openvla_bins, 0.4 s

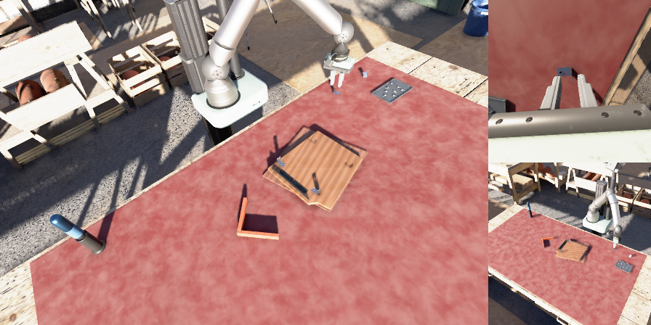R 407 -353 1182, 15 62 77, -80 -38 46, 24. Base. Camera 808, -15 -62 -77

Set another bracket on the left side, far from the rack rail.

129 138 143 128 127 127 34 128 128 128
